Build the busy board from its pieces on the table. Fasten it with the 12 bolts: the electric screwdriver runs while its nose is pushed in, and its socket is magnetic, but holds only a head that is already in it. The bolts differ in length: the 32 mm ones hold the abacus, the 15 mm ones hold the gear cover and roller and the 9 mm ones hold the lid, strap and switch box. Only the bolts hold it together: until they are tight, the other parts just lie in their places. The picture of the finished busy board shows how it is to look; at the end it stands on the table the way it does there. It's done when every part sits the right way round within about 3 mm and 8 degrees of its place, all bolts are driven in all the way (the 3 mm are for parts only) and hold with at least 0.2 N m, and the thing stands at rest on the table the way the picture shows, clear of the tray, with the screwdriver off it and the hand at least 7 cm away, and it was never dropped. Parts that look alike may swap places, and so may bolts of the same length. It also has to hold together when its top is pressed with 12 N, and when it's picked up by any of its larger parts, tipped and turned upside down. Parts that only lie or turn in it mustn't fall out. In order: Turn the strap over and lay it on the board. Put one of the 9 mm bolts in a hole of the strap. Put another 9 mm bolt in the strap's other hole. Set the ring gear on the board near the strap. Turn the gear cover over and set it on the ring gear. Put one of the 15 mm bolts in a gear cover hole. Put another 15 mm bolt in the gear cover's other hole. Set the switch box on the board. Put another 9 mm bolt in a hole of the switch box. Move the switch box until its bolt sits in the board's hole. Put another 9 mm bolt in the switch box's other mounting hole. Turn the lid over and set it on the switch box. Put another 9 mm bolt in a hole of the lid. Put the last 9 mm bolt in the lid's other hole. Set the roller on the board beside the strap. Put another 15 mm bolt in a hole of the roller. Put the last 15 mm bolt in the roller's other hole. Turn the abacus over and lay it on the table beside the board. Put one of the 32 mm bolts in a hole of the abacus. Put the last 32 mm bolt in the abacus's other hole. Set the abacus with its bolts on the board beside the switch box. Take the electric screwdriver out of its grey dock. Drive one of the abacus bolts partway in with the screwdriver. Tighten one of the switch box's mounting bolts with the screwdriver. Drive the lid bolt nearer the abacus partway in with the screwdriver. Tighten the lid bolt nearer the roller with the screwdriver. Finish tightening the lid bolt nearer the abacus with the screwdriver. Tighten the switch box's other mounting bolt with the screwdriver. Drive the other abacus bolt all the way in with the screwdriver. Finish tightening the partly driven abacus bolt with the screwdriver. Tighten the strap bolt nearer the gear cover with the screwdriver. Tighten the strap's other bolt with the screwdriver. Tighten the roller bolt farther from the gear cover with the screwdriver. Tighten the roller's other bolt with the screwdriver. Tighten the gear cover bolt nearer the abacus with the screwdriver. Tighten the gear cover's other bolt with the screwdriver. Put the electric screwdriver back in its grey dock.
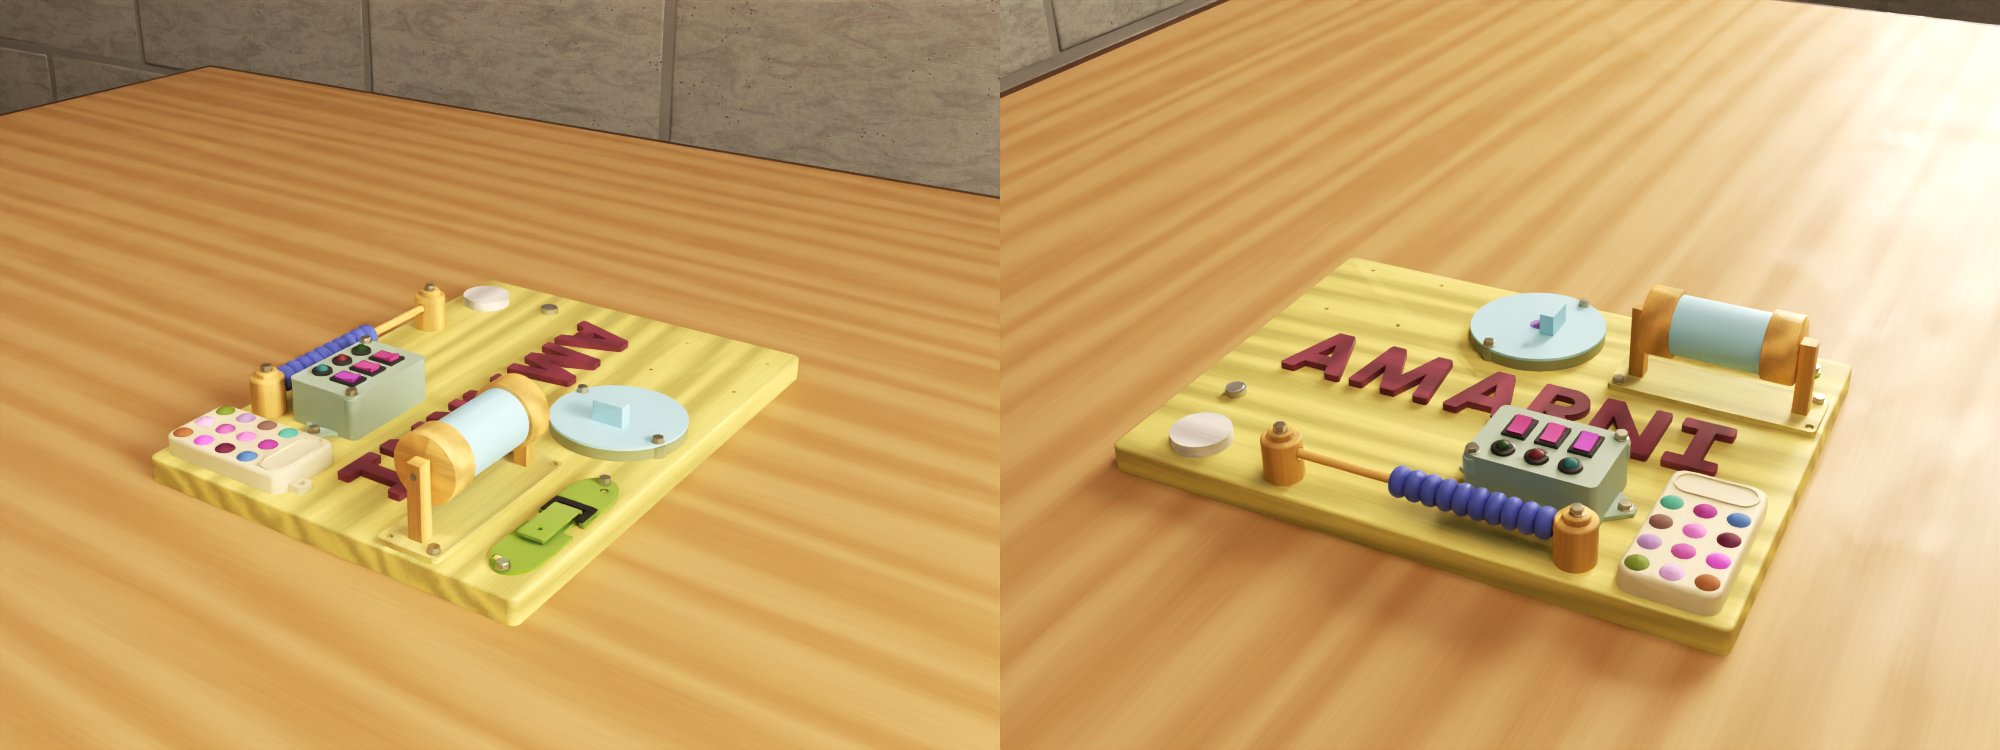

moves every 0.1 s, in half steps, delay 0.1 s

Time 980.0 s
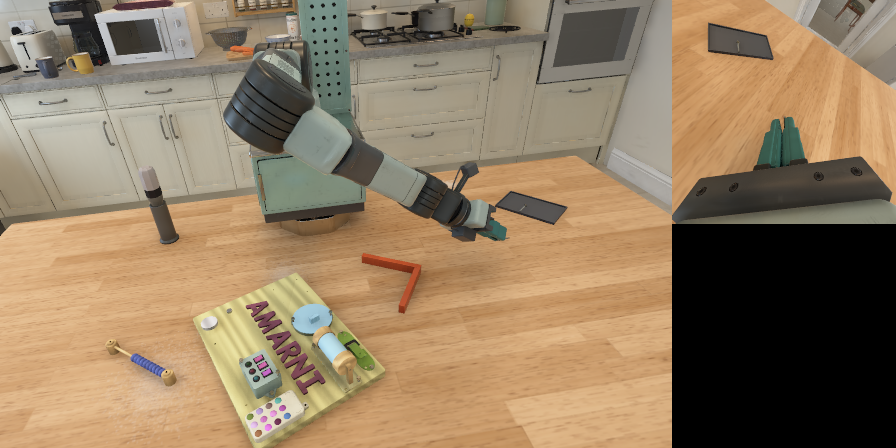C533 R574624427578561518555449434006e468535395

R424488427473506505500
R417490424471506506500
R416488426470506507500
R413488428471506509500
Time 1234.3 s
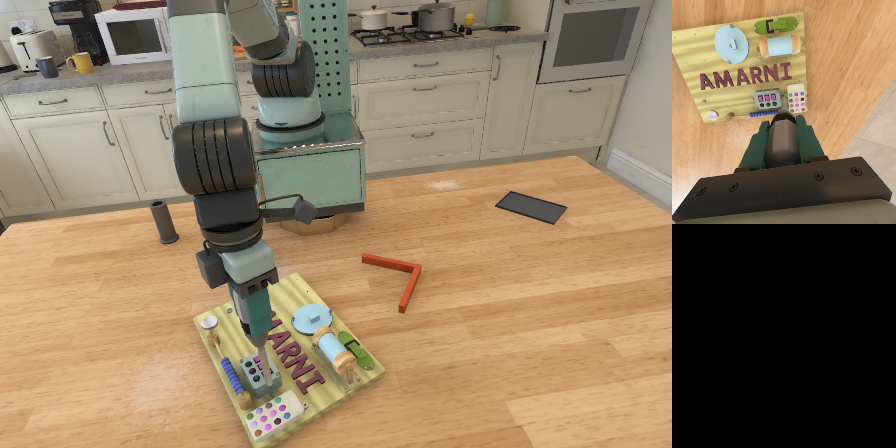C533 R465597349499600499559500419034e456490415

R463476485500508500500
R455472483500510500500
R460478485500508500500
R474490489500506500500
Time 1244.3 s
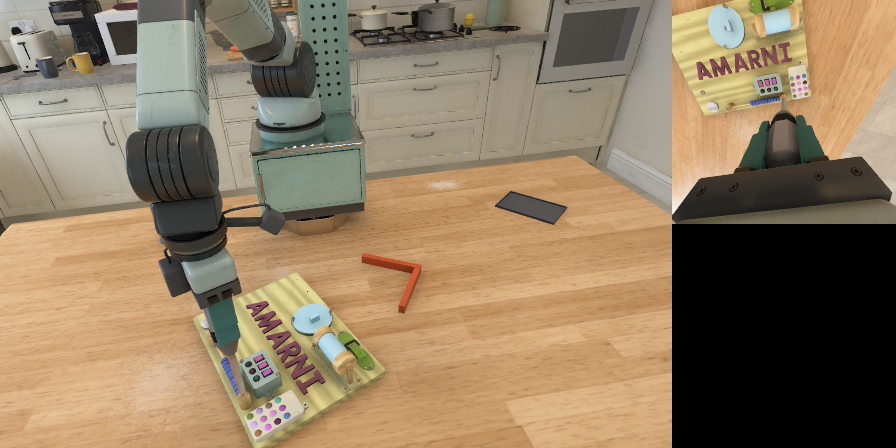C533 R456597346500600499553499415034e451492414

R498508501
hold
R500506500
R500506500
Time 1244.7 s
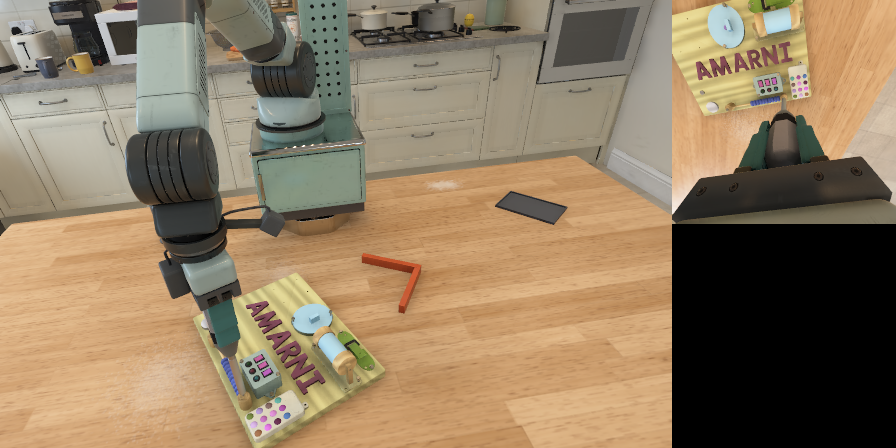C533 R455598346500600499553500415034e451492414

hold
R500506500
R500506500
hold
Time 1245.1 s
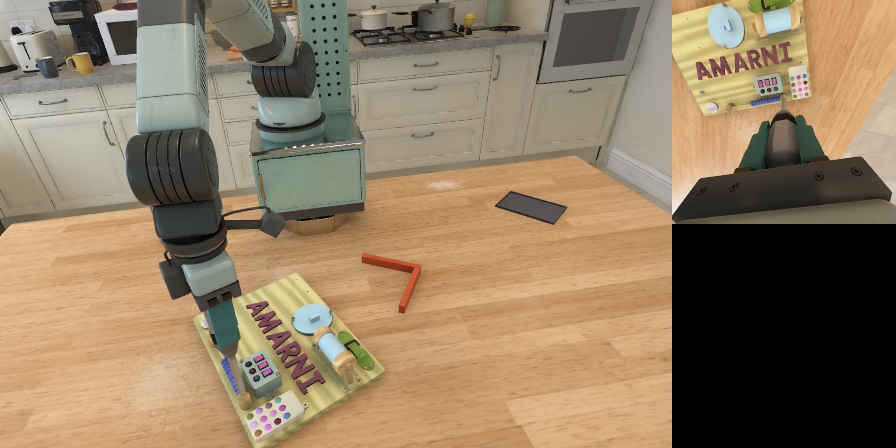C533 R455598346500600499553500415034e451493413

R500508500
hold
hold
hold
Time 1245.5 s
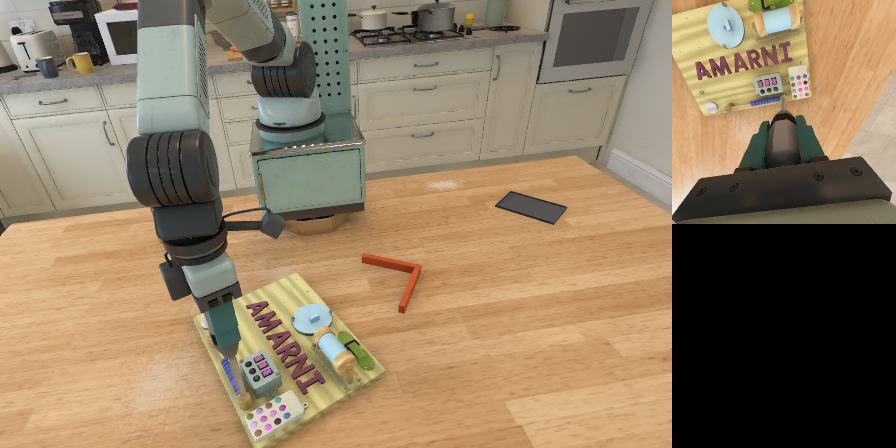C533 R456598346500600500553500415034e451493413

hold
hold
hold
hold
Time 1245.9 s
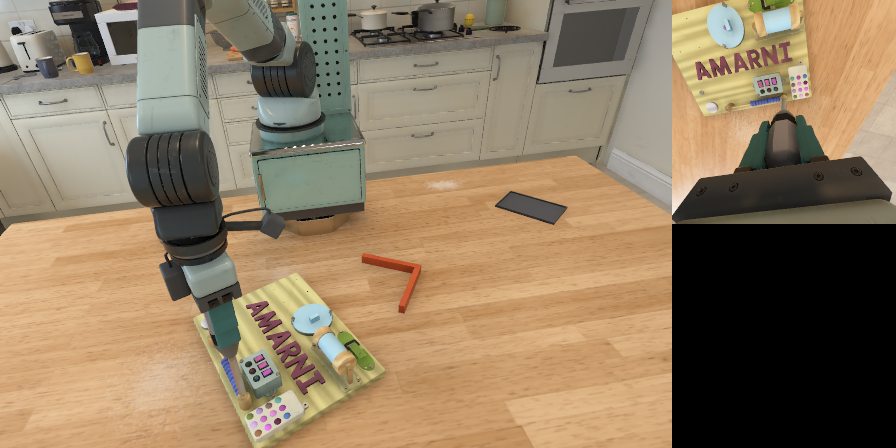C533 R456598346500600500553500415034e451493413

hold
hold
hold
hold
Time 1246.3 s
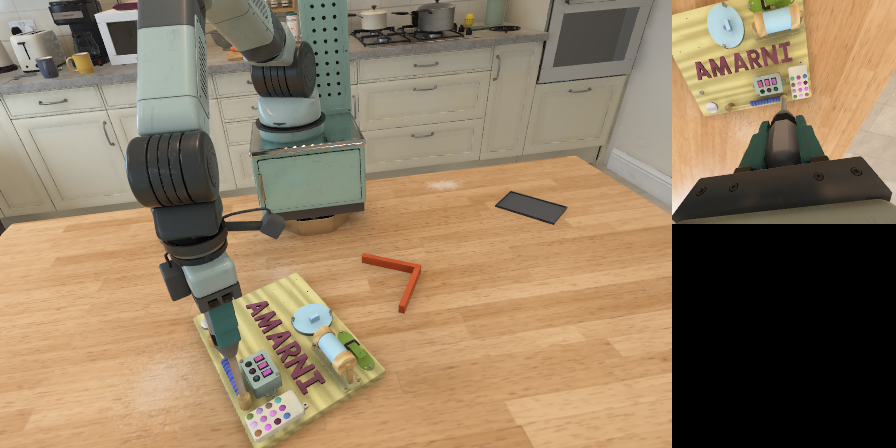C533 R456598346500600500553500415034e451493413

hold
hold
R500506500
R500508500
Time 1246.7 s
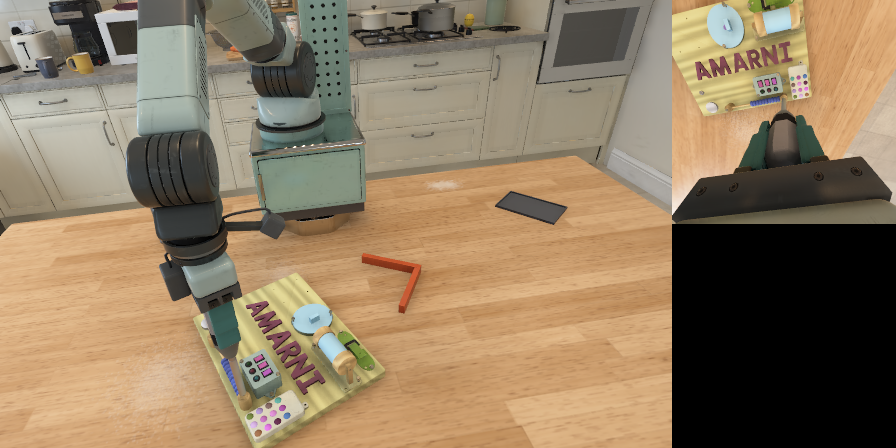C533 R456598346500600500553500415034e451493413

hold
hold
hold
R501508502
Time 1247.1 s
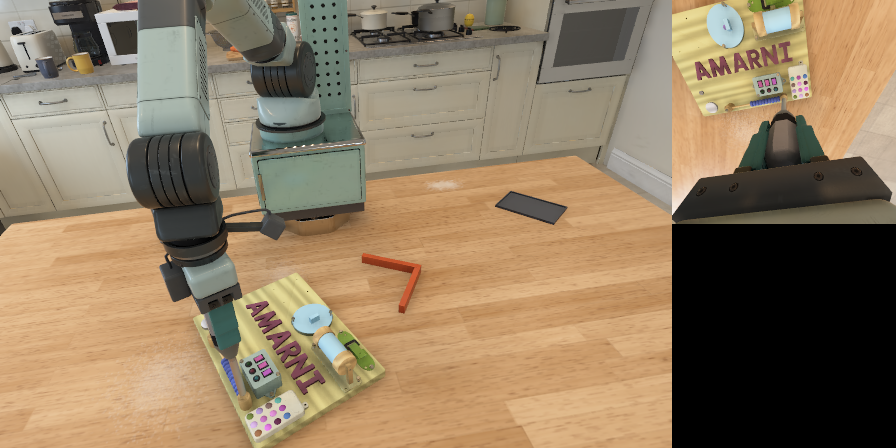C533 R456599346500600500553500415034e451493413

hold
hold
hold
hold
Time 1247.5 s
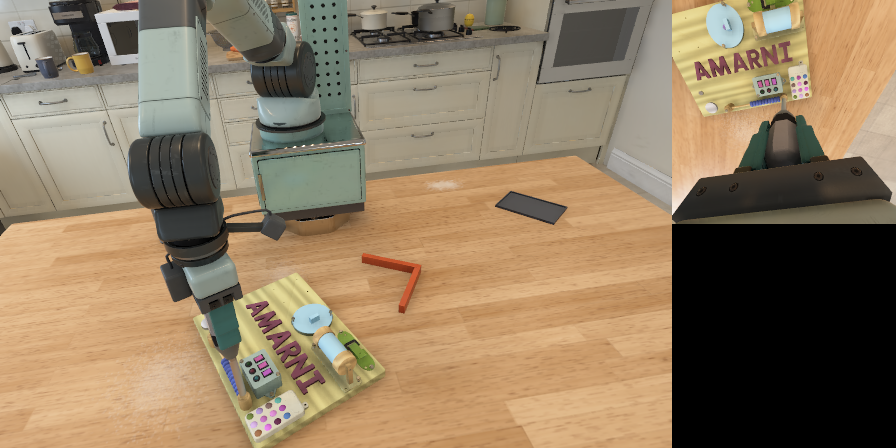C533 R456599346499600499553500415034e451493413

hold
hold
R501506502
hold
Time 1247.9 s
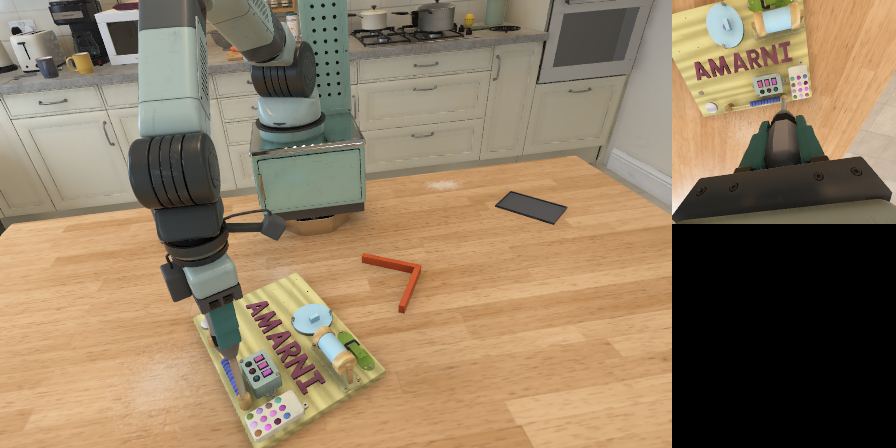C533 R456599346499600499553500415034e451493413

hold
hold
R500508500
hold
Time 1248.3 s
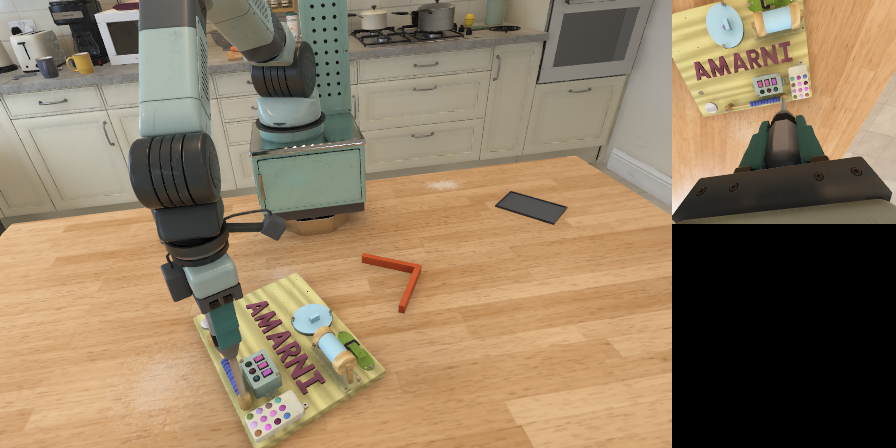C533 R456599346499600499553500415034e451493413

hold
R501508502
hold
hold
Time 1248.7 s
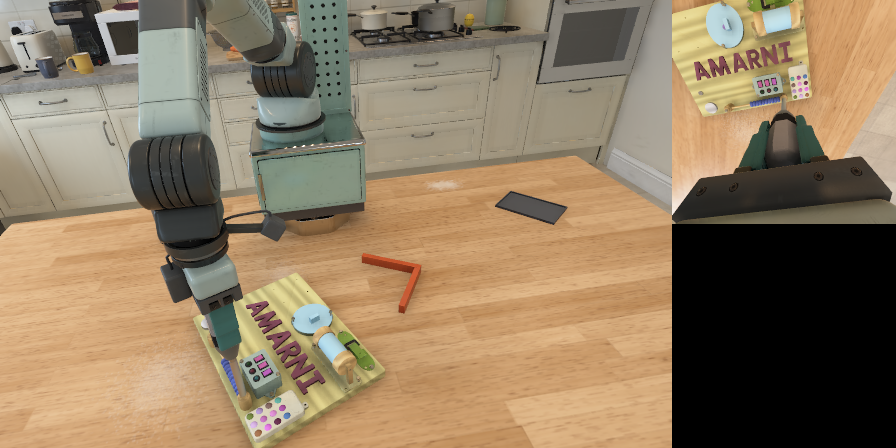C533 R456599346499600499553500415034e451493413

hold
R498506501
hold
R500506500
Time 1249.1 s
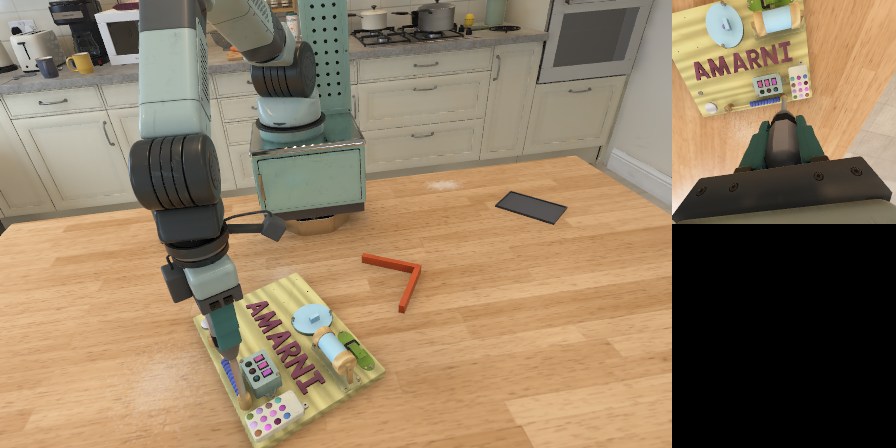C533 R455599346500600499553500415034e451493413

hold
hold
hold
hold
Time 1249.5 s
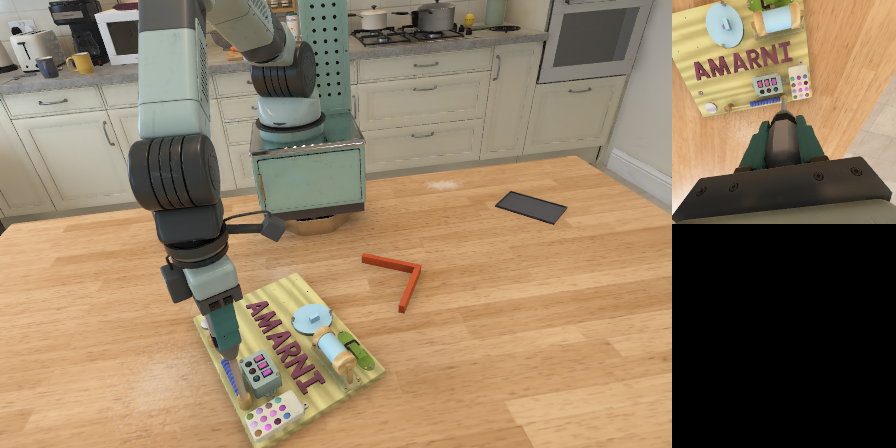C533 R456599346499600499553500415034e451493413

R500506500
hold
hold
hold
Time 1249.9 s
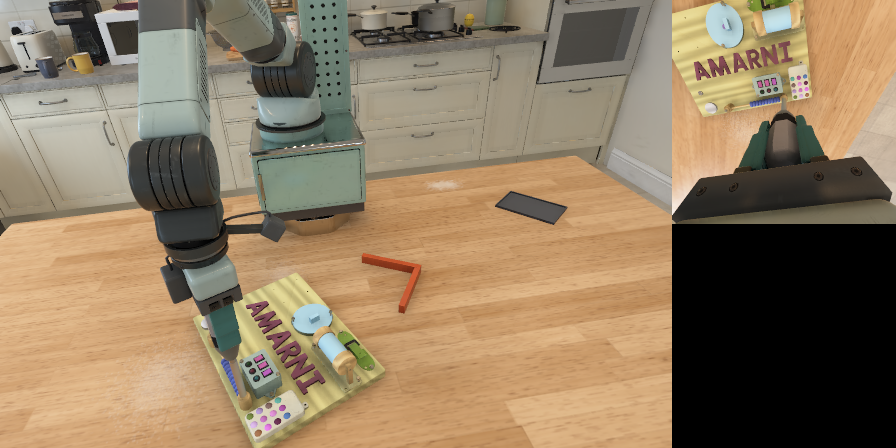C533 R456599346500600500553500415034e451493413

R502506499
hold
hold
R500508500
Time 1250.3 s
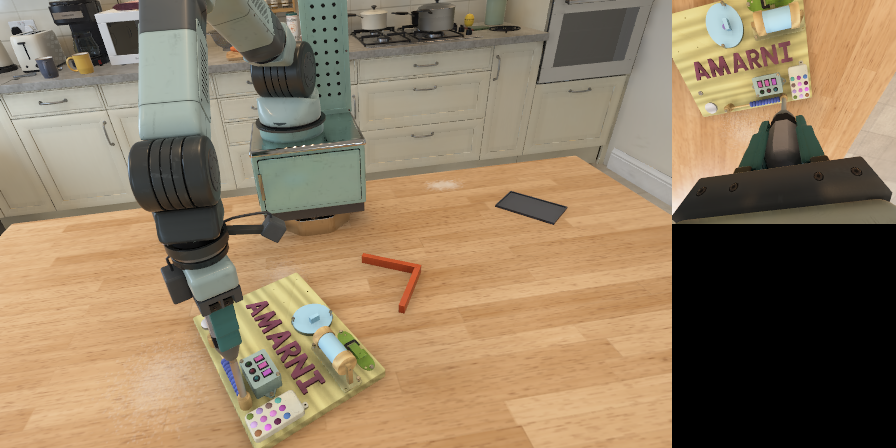C533 R456599346499600500553500415034e451494413

hold
R499506503
hold
hold
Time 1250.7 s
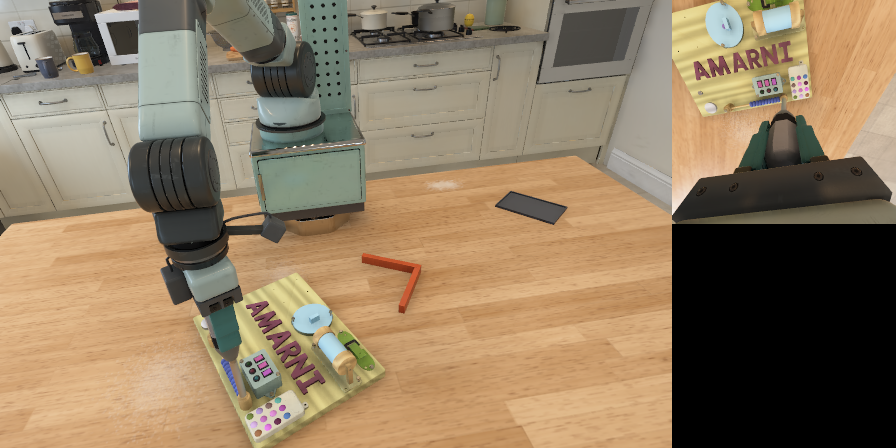C533 R455599346500600499553500415034e451493413

hold
hold
hold
hold
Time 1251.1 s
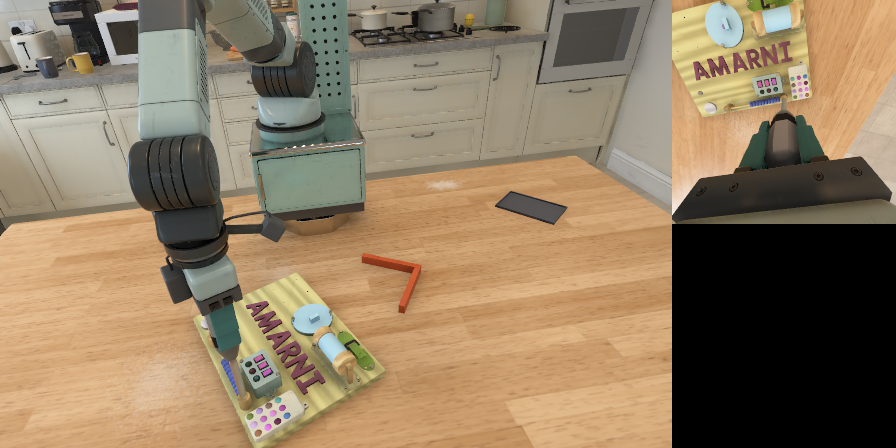C533 R455599346500600499553500415034e451493413

hold
hold
hold
hold
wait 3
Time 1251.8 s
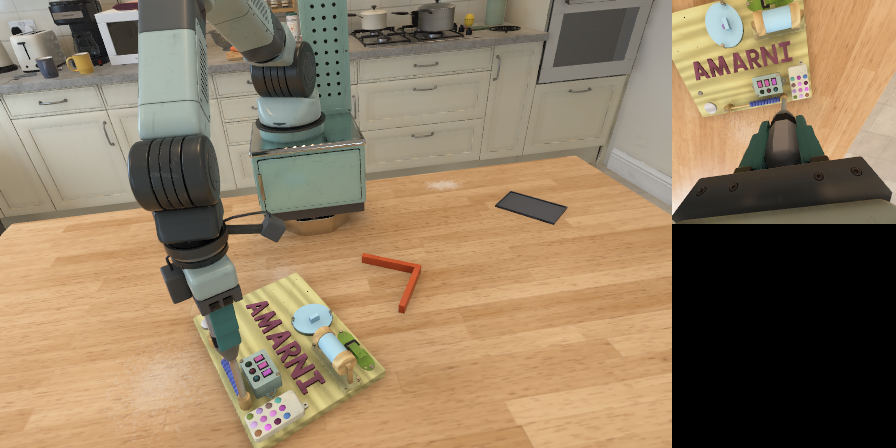C533 R455599346500600499553500415034e451493413

R500506500
R501488502500496500500
R504462503500490500500
R504458503500490500500
hold
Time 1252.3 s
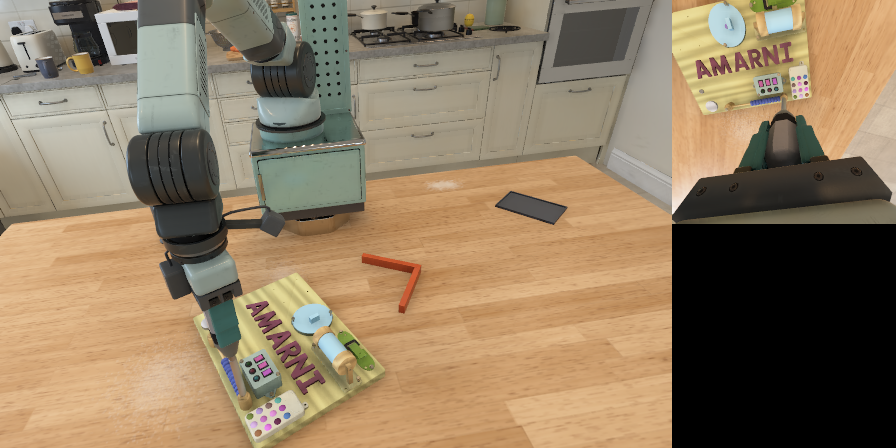C533 R456595347500600499557500418034e451490415

R500492500
hold
hold
R500498500
hold
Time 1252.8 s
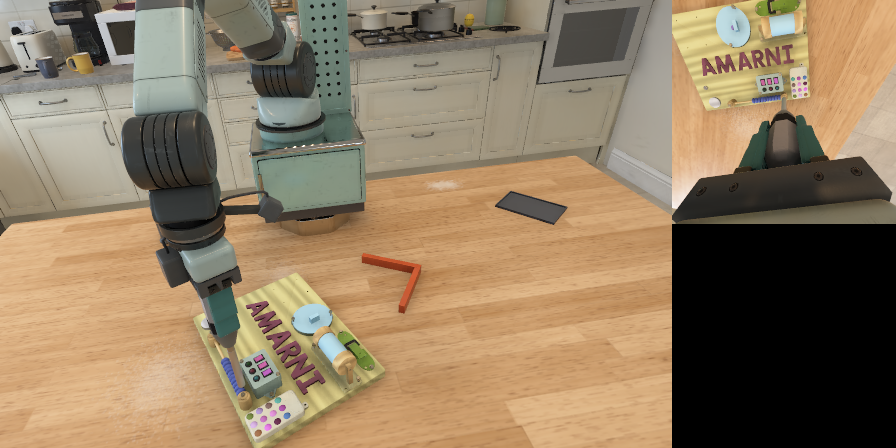C533 R456593347500600499558500418034e451490415

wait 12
R495498507
R487498518
R476496533
R468494546
R456492559500502500500
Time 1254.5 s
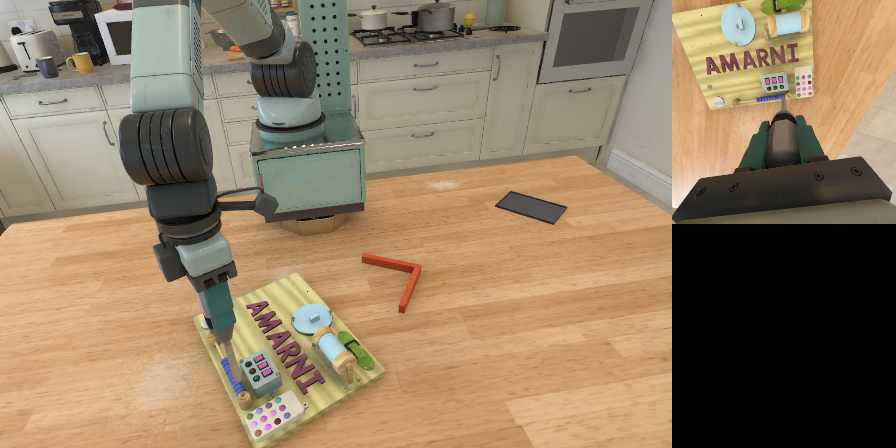C533 R453593352500600499558499418034e449486419

R449492567501504502500
R447492575501504502500
R449492576500504500500e472464551
R453492570500504500500
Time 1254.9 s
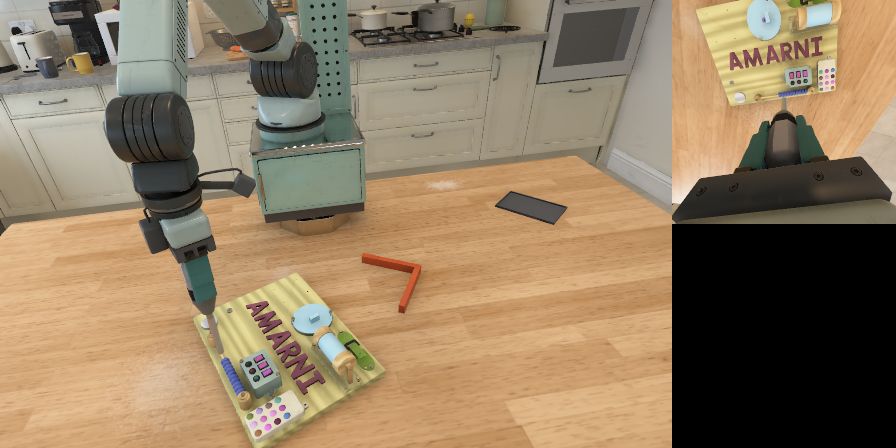C533 R443592366499600499556500417034e444478429

R462494556500504500500
R473498539
R484504522502502499500
R493502508
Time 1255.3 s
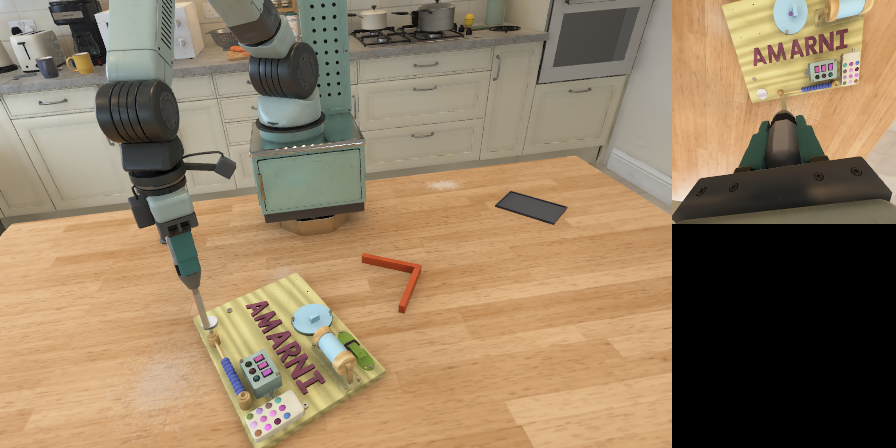C533 R435592376499600499554499416034e442475434

hold
R500498500
hold
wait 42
R501502502
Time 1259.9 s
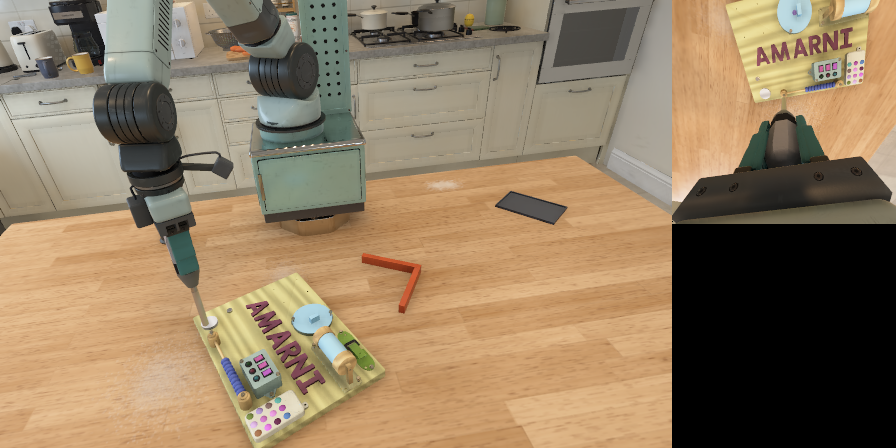C533 R435592377499600499553500415034e441475434

R503508501
R503510501
R504510500
R503510501
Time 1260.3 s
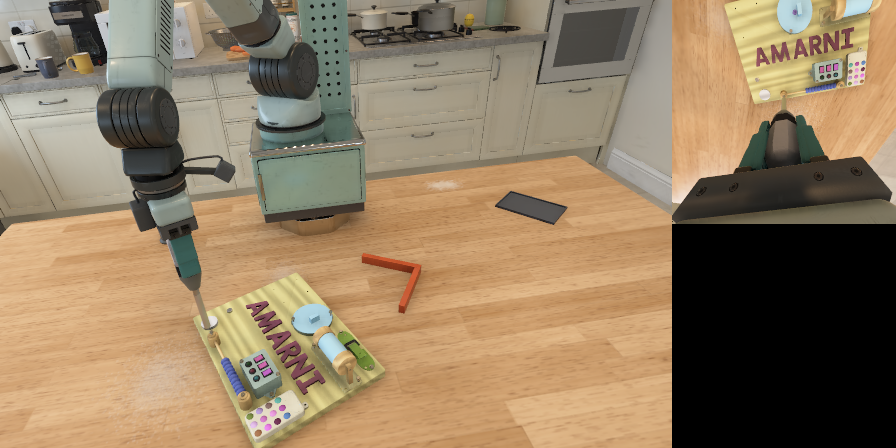C533 R435594377499600499553500416034e441476433

R503510501
R501510502
R503510501
R500508500
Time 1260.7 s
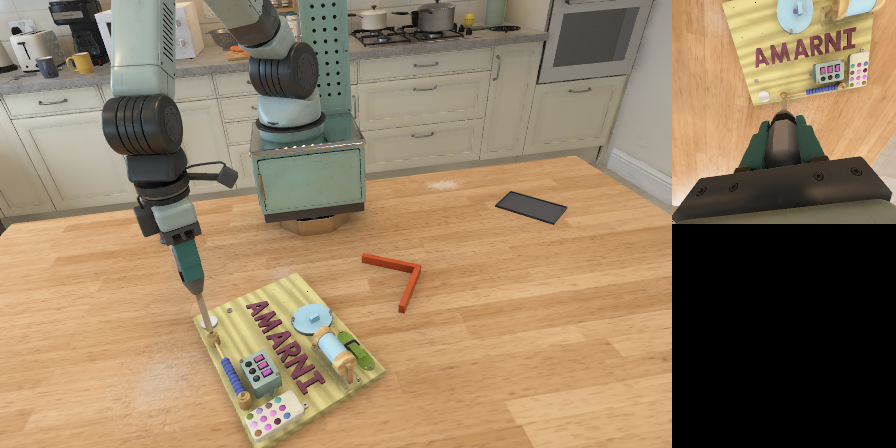C533 R436597377499600499554500416034e441477432

R500504500
R500502500
R501504502
R501506502
